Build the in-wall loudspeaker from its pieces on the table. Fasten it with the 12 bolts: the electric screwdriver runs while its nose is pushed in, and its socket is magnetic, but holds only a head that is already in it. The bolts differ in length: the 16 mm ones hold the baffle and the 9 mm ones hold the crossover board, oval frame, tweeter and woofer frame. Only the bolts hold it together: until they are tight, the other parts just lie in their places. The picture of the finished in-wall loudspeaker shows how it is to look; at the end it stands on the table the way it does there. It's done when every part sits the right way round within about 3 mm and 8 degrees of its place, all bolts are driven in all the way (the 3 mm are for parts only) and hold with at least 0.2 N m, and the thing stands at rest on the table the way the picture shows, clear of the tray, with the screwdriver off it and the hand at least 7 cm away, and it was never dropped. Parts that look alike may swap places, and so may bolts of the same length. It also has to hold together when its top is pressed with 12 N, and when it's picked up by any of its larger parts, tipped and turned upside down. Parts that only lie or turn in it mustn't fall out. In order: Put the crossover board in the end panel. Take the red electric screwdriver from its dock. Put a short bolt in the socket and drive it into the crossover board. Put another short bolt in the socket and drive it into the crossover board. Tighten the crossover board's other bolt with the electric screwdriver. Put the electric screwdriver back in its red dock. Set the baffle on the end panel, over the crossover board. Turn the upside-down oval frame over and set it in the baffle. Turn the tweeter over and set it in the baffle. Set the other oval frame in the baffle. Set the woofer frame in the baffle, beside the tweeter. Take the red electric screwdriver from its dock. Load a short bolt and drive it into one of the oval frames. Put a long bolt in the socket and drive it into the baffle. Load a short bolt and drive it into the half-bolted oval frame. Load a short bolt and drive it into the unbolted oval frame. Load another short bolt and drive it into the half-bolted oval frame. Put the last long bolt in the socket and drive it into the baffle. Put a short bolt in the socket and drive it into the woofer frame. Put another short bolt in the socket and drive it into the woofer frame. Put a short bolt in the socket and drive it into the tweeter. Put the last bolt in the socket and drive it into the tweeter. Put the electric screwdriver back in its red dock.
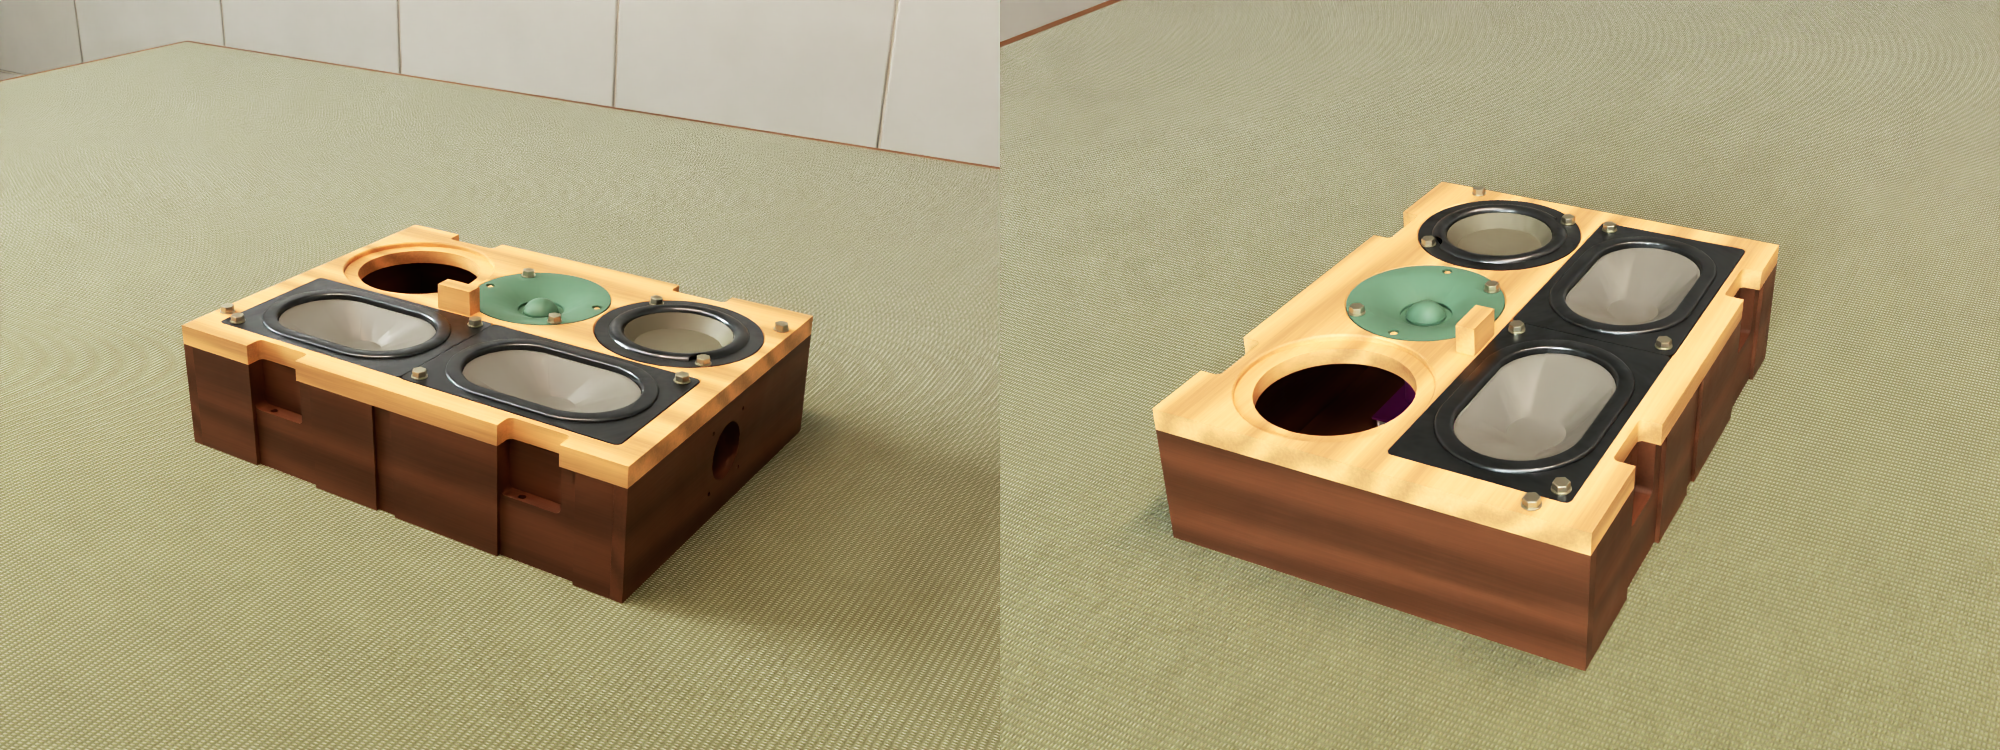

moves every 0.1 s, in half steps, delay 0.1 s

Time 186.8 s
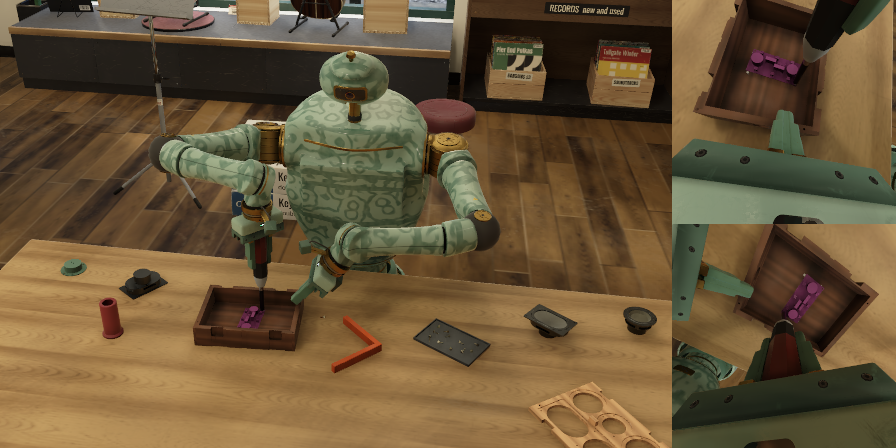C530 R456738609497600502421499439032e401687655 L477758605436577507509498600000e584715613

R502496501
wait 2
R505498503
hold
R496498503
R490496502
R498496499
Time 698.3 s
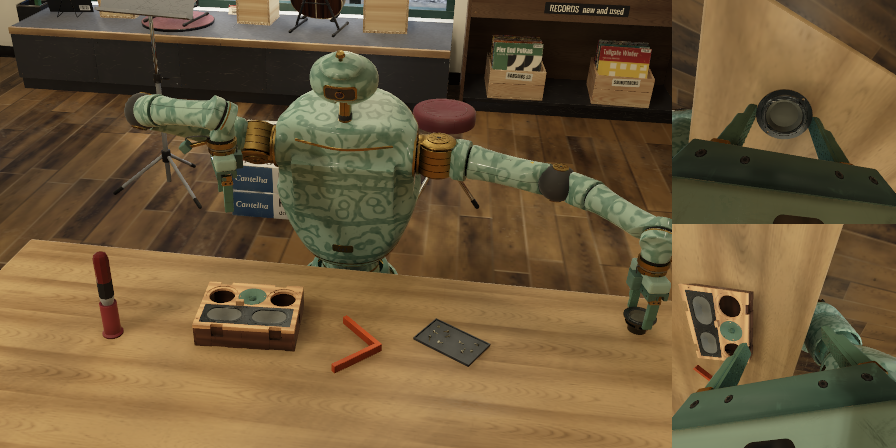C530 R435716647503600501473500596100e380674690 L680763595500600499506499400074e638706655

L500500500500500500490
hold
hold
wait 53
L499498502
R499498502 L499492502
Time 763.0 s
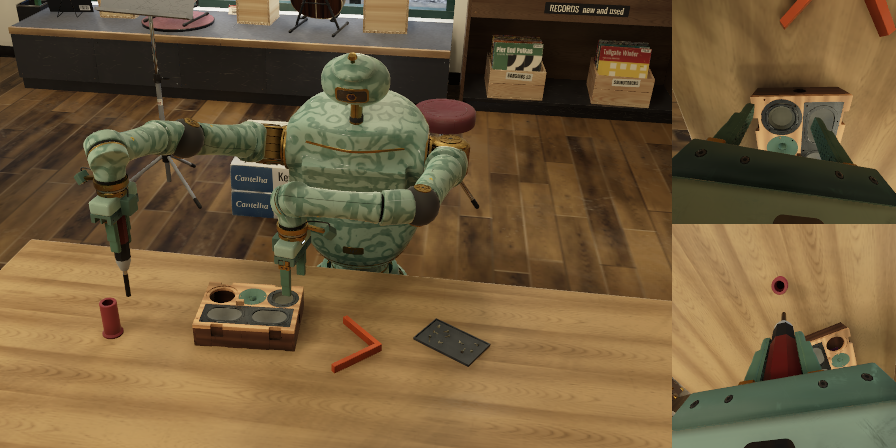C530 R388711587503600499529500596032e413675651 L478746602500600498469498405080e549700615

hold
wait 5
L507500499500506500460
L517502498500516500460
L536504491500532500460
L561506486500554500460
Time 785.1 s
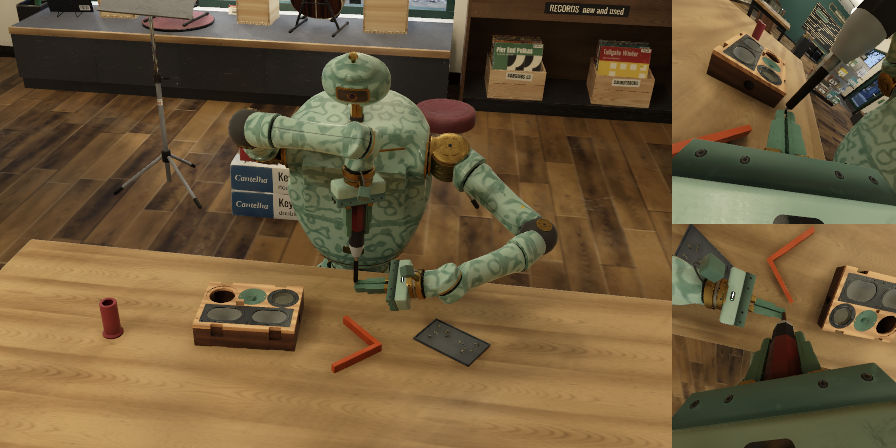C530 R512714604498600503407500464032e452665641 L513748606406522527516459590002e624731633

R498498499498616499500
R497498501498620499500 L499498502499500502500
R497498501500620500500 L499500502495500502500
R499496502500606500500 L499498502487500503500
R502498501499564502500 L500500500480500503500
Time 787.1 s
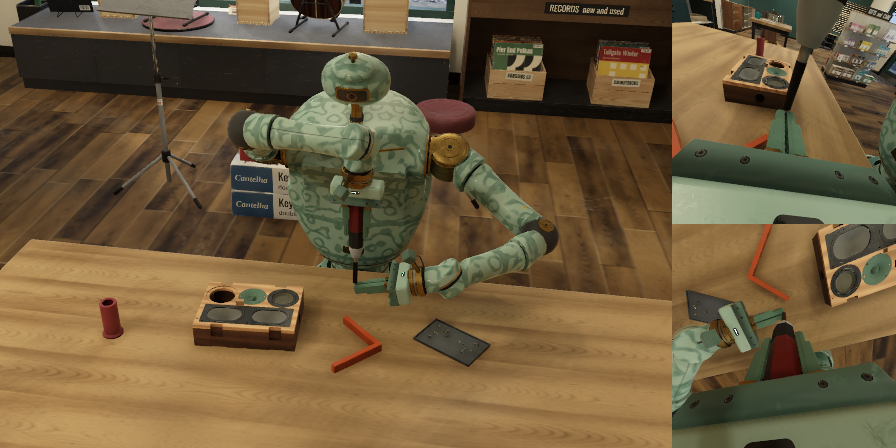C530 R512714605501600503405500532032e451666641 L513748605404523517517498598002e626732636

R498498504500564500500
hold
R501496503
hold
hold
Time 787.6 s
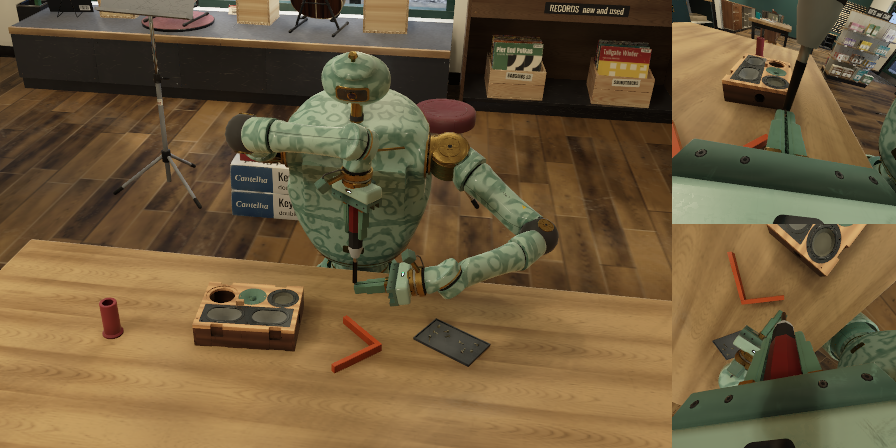C530 R512714605503600502433501574032e450668640 L513748605404523517518498598002e626732636

R499496502501500503490
hold
R499494502
hold
hold
hold
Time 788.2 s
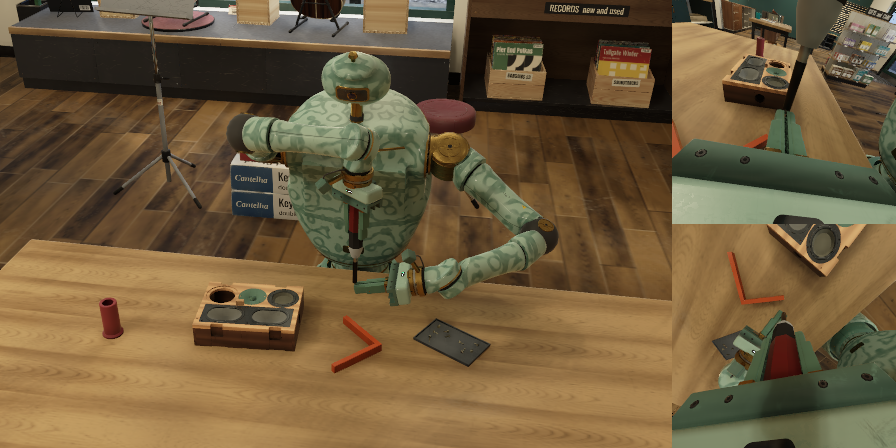C530 R512714605503600502432500574032e451668640 L513748605404523517517498598002e626732636

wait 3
L501500503500500500514
L501500503500500500508
L500500500
hold
L499498502
hold
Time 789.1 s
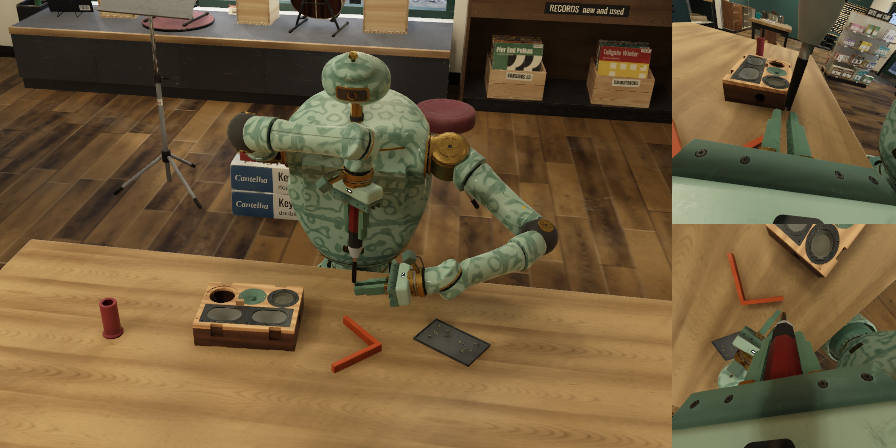C530 R512714605502600503432499574032e451667640 L513749605404523517517498598010e626733636

R501496503
hold
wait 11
R499494502 L504498502
R499492502 L509498500498500499500
R499486502 L515500497493502496500
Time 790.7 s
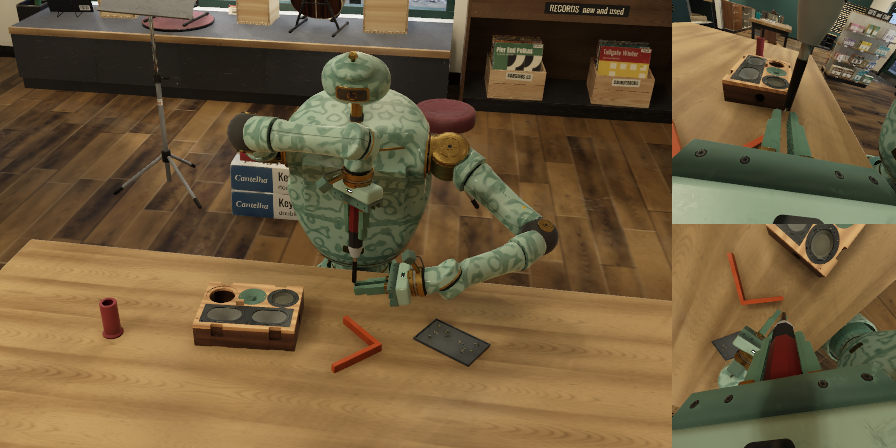C530 R512714605502600503432499574032e451667640 L513749605404523517517498598010e626732636

R496484500 L524504492482504491500
R486486497 L534510486464506482500
R472492493 L541514481449512472500
R457496487 L549518474434518462500
R443502484 L554518469427526454503
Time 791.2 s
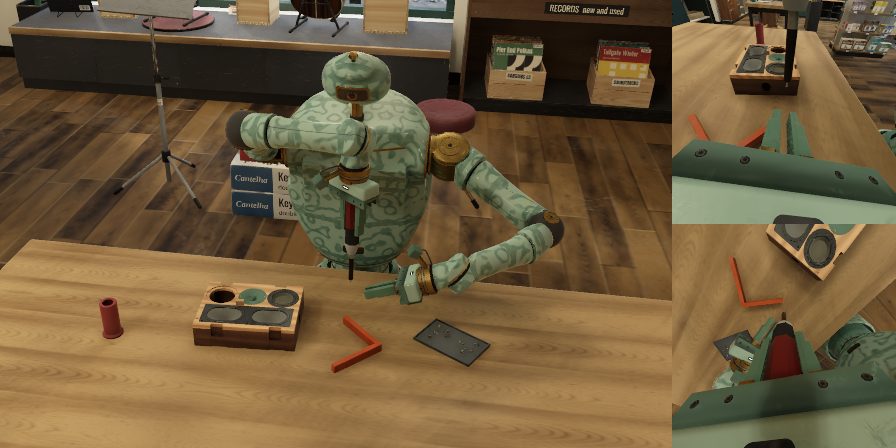C530 R508712604502600503432499574032e447666641 L522752601410542514526523594010e630724636

R433506481 L557518468425532448503
R428508479 L558520469428536447496
R428510479 L558520469434542446500
R428510479 L558520469438546441496e490448479
R430510480 L558518469443550439500
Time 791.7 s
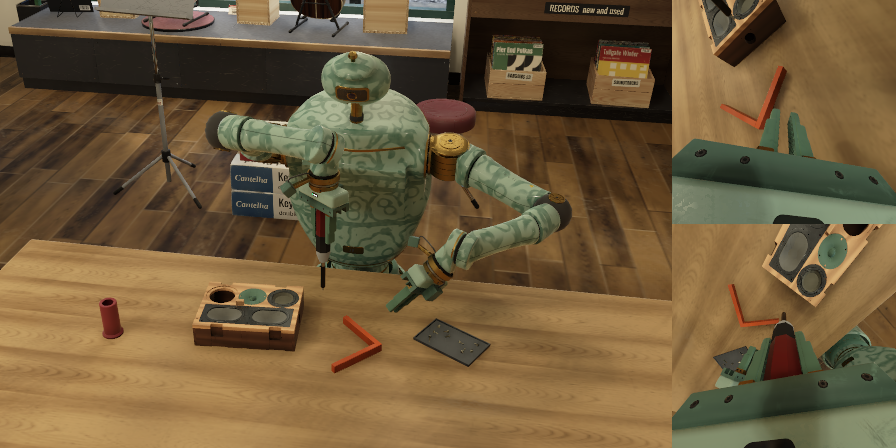C530 R492714599502600503433499574032e437668643 L535757594437578499563552558013e630714634

R432508479 L561516468449554438500
R441506483 L561514468457556435500
R453506487 L558512471465552437500
R466506492 L549510475474542446500
R480502494 L537508485483532460500
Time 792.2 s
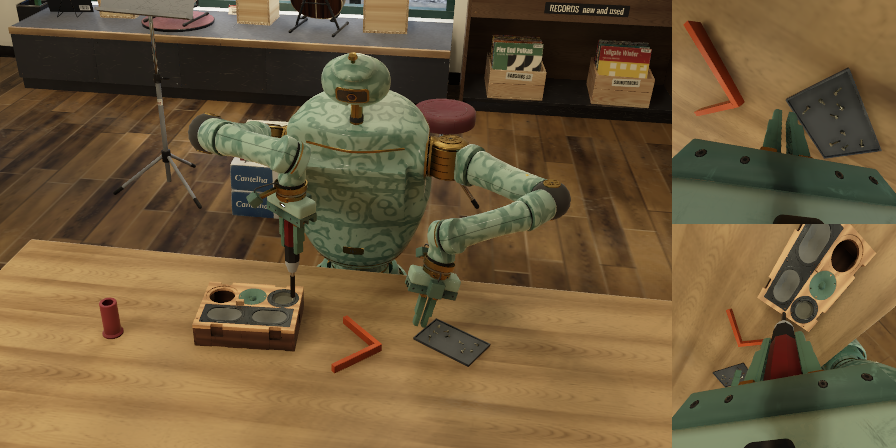C530 R476717594502600503432499574032e427670645 L552762585481596480598519500008e626703629

L521508495491518478503
R499498502 L509508500497508489503
L502508501500502496497
hold
L499502502
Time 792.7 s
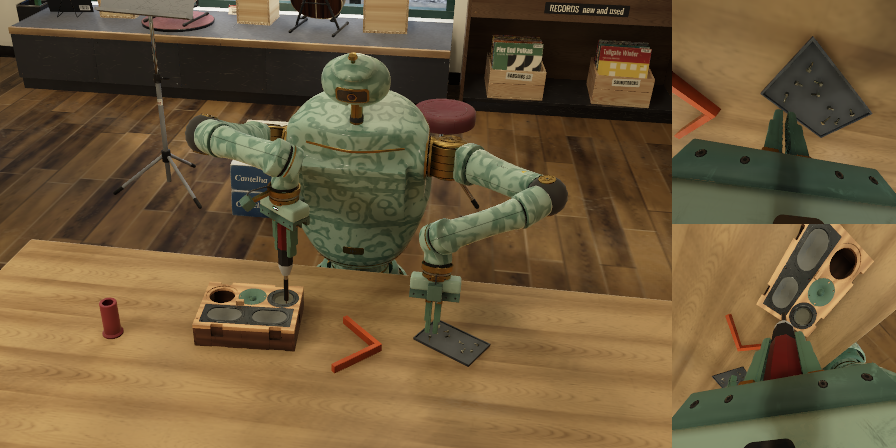C530 R473718593502600503433499574032e426671645 L557764582496596473599499484006e623700627

hold
hold
L499498502
hold
hold
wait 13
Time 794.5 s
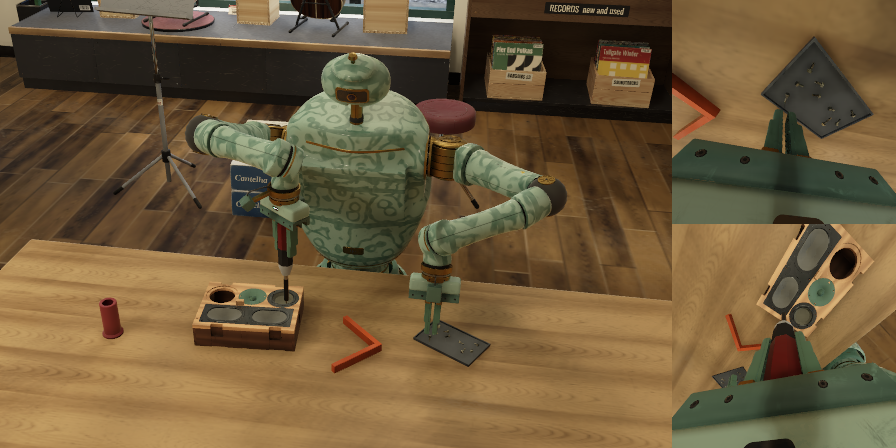C530 R473718593502600503433499574032e426671645 L557764582497596474599499484006e623700627

hold
hold
hold
hold
hold
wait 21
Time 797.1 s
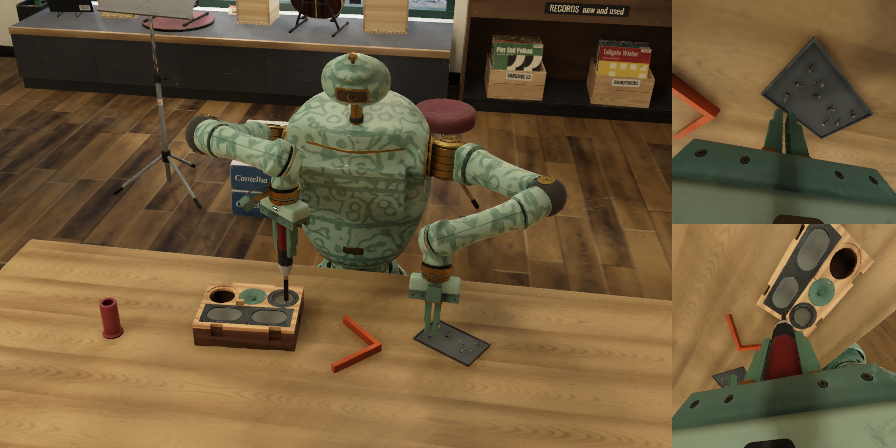C530 R473718593502600503433499574032e426671645 L557764582497596474599499484006e623700627

hold
hold
hold
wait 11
R506500505
R512504511
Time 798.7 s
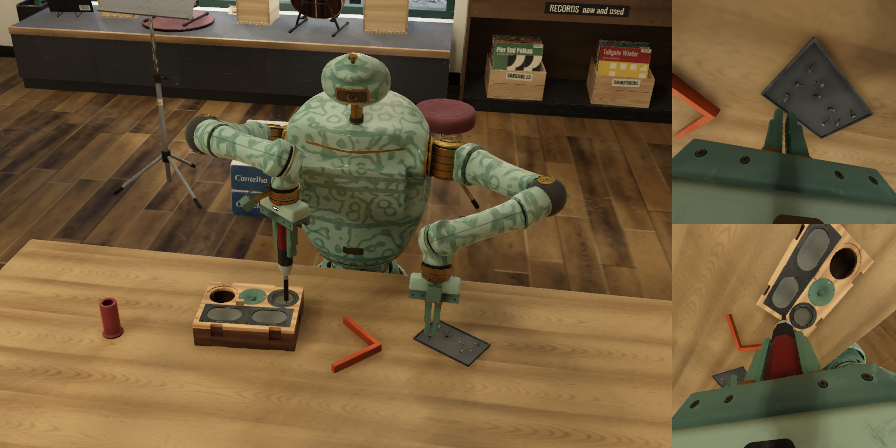C530 R473718593502600503433499574032e426671645 L557764582497596474599499484006e623700627

R512510511
R508514506499500497500
R503512504
R499508502
hold
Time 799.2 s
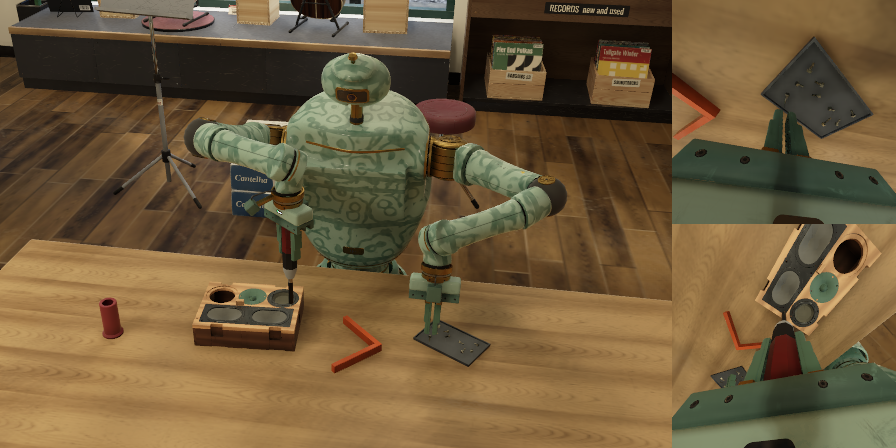C530 R475722594503600502433500574032e425673644 L557764582497596474599499484006e623700626

hold
hold
hold
hold
hold
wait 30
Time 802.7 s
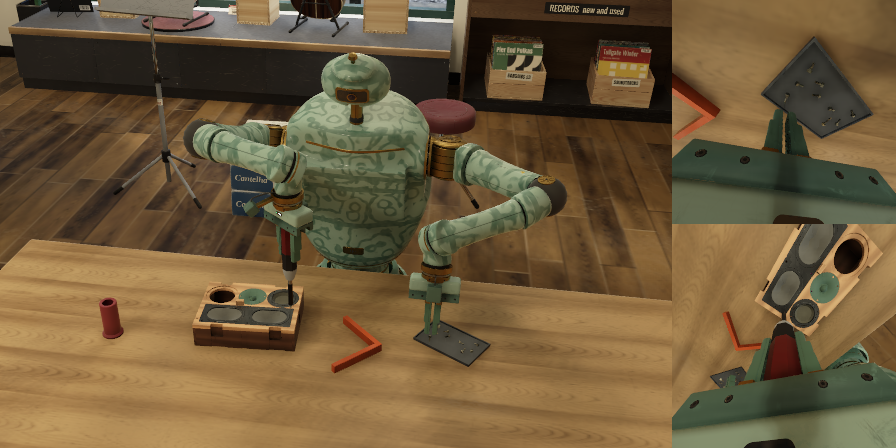C530 R475722594503600502432500574032e425673644 L557764582497596474599499484006e623700627

hold
hold
hold
hold
hold
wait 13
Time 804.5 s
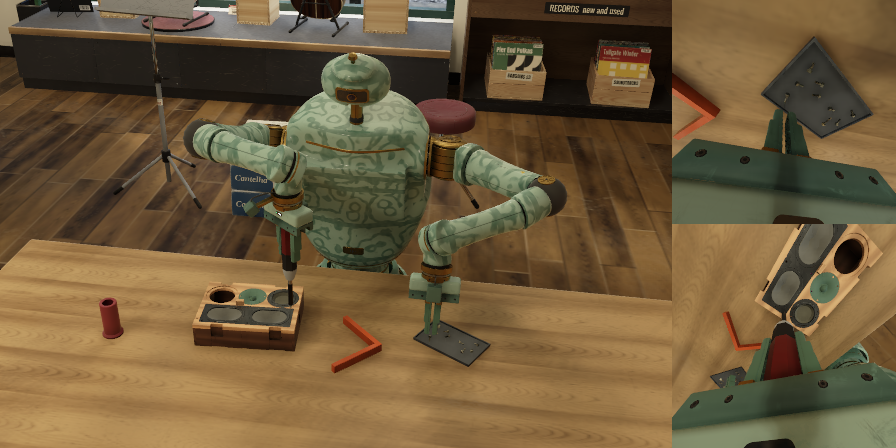C530 R475722594503600502432500574032e425673644 L557764582497596474599499484006e623700627

hold
hold
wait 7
R501498503 L501504503
R501502503 L500518504497500501500
R500506504499500502500 L499528506
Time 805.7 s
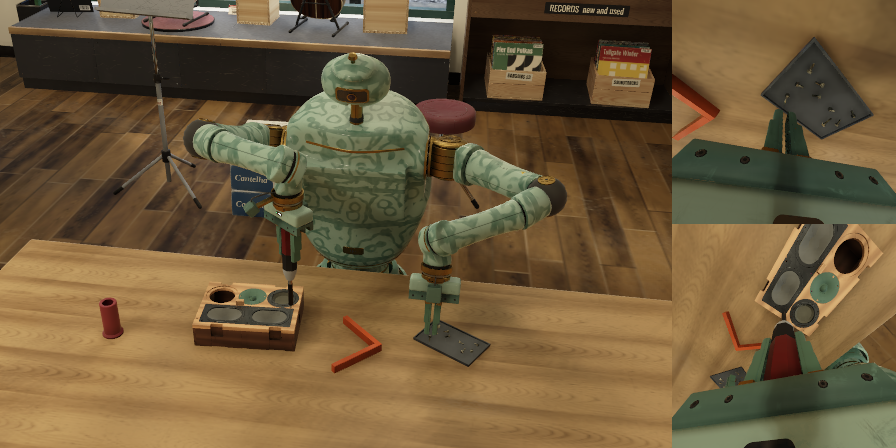C530 R475723594503600502432500574032e425673644 L557765582496596474599499484006e623700626

R501508503 L499526506
R501506503 L500518504
L500512500
L501506498
hold
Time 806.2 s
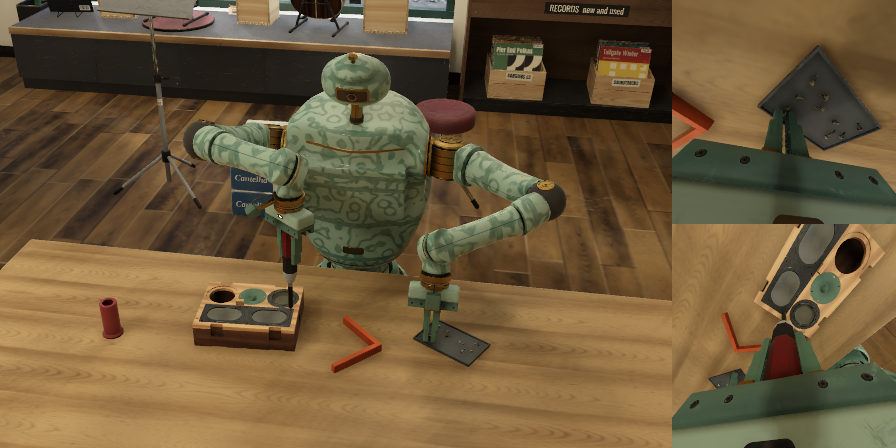C530 R475724595502600502433500574032e425674644 L557771583496596473599499484006e623703626

L500500500
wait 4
R499498506
R498498508
R497496501
R497496492
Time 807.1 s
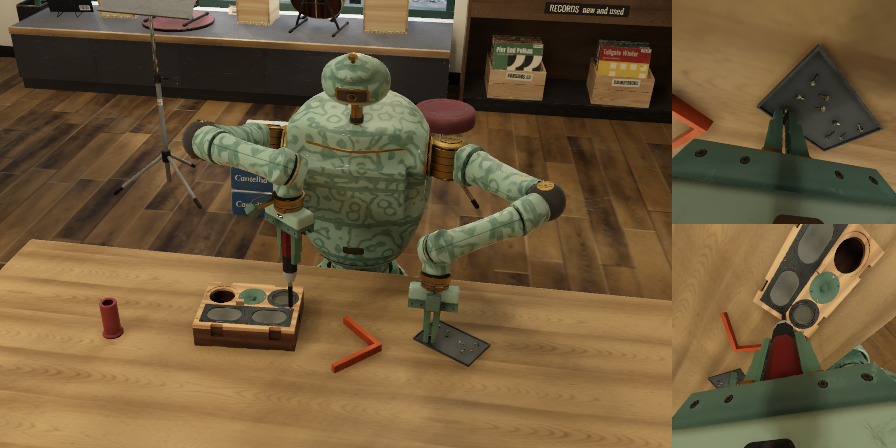C530 R475724595502600501432500574032e424674644 L557771582496596473599499484006e623703626

R502496496
R504496509
R501496507
R494496495
R498498495
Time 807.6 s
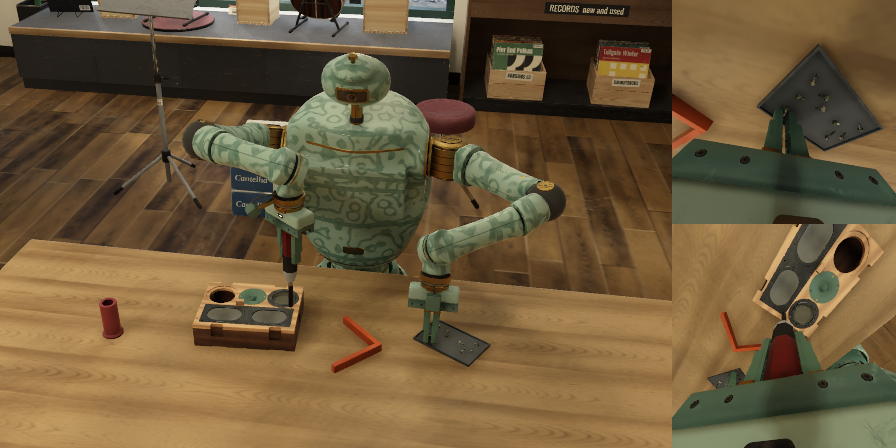C530 R475724595502600502432500574032e424674644 L557771582496596473599499484006e623703626

R509498505
R508498506
R499498502
R493498501
hold
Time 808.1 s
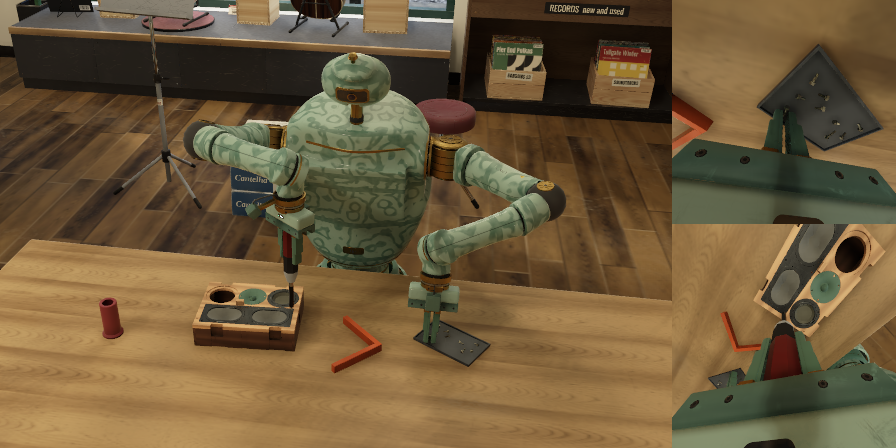C530 R475724595502600502433500574032e424674644 L557771582496596473599499484006e623703626

hold
hold
hold
hold
R500498500
R500500500
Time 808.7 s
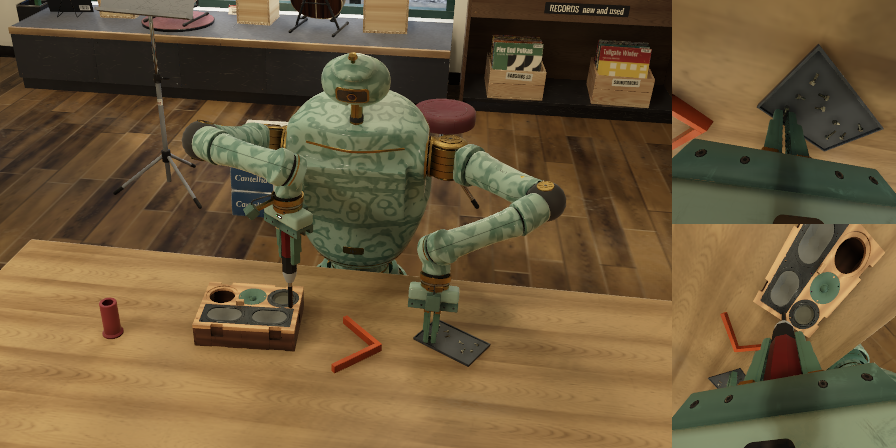C530 R475724595503600502432500574032e424674644 L557771582496596473599499484006e623703626

hold
hold
hold
R499496502
hold
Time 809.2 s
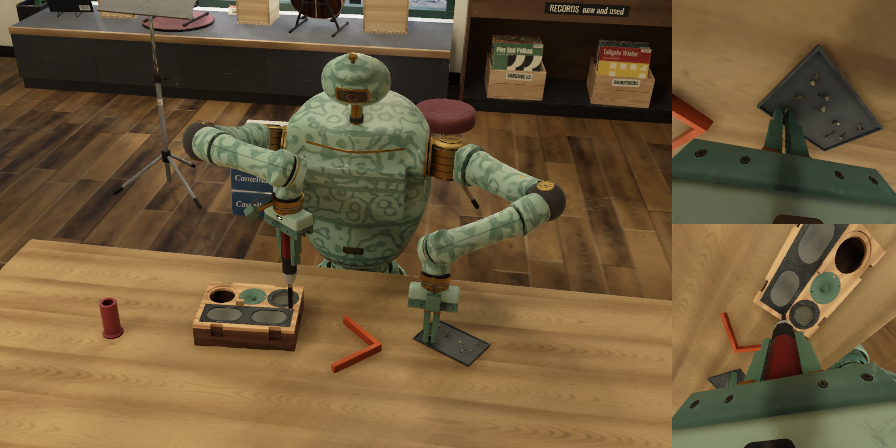C530 R475725595503600502432500574032e424674644 L557771582496596473599499484006e623703626

hold
hold
R499498502
R499500502 L500500500
R499504502
R499508502 L500502500500500500497
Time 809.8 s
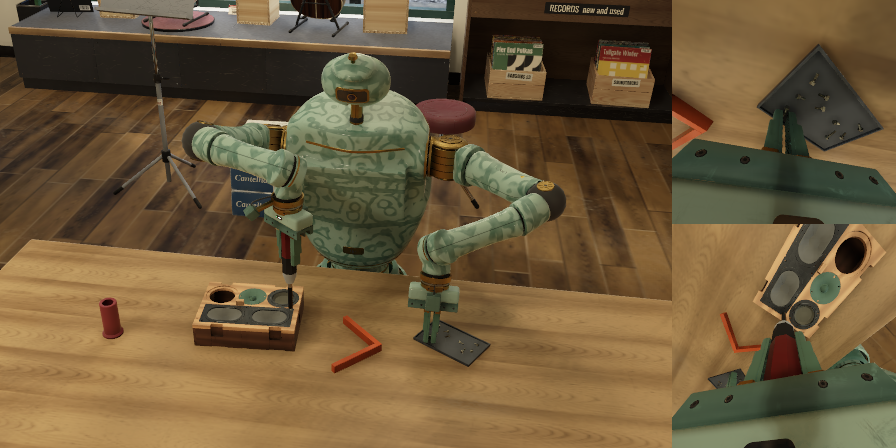C530 R475725595503600502432500574032e424675644 L557771582496596473599499484006e623703626

R499508502
R500510500
R500510500
hold
hold
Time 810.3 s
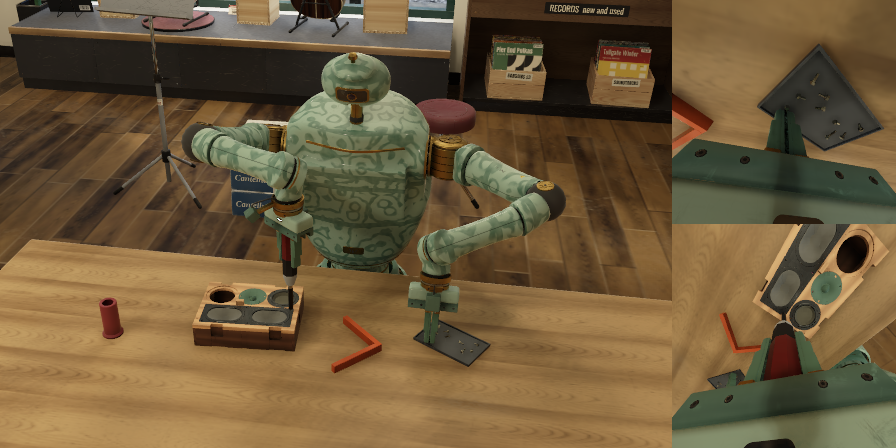C530 R475726595503600502432501574032e424675644 L557771582496596473599500484002e623703626

hold
hold
R500508500
hold
R498508499
